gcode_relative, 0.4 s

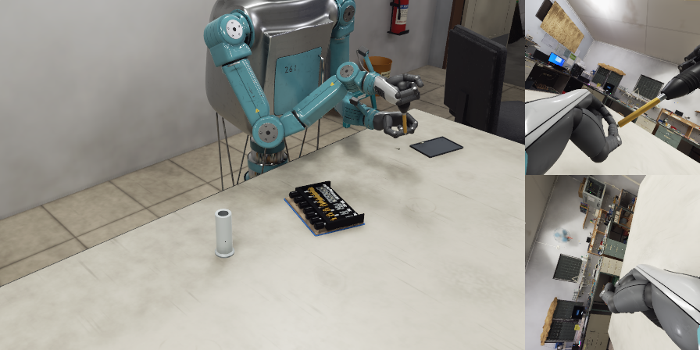R 576 38 316, 73 62 28, 67 -61 -42, 0, tips 36 63 103, 20 34 72, 5 34 71. L 505 88 130, 82 -53 -20, -57 -77 -29, 0, tips 17 -41 105, 19 -53 108, 6 -45 63. Base. Camera 1350 -1232 823, -65 58 -48, 67 75 0

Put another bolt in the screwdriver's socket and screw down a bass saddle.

G4 P0
